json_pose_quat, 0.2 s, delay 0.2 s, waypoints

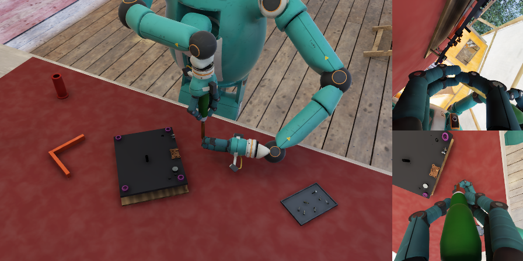R 435 171 216, -2 2 -100, -94 34 3, 19, tips 0 -18 145, 12 20 146, -12 15 146. L 434 168 89, 26 -97 -1, 57 15 81, 0, tips 0 4 129, 12 -3 130, -12 -4 130. Base. Camera 1147 494 918, -64 -31 -70, -44 90 1
{"right": {"position": [0.435, 0.171, 0.216], "rotation": [0.003, 0.576, -0.817, -0.014], "gripper": 0.019, "thumb": [0.000, -0.018, 0.145], "index": [0.012, 0.020, 0.146], "middle": [-0.012, 0.015, 0.146]}, "left": {"position": [0.434, 0.168, 0.089], "rotation": [0.693, 0.639, 0.308, -0.130], "gripper": 0.000, "thumb": [0.000, 0.004, 0.129], "index": [0.012, -0.003, 0.130], "middle": [-0.012, -0.004, 0.130]}, "base": [0.000, 0.000, 0.000]}

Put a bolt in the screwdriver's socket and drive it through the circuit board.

{"right": {"position": [0.435, 0.171, 0.219], "rotation": [0.003, 0.568, -0.823, -0.014], "gripper": 0.005, "thumb": [0.000, 0.005, 0.134], "index": [0.012, -0.002, 0.137], "middle": [-0.012, 0.000, 0.140]}, "left": {"position": [0.434, 0.169, 0.089], "rotation": [0.693, 0.639, 0.308, -0.131], "thumb": [0.000, -0.001, 0.125], "index": [0.012, 0.000, 0.128], "middle": [-0.012, 0.001, 0.127]}}
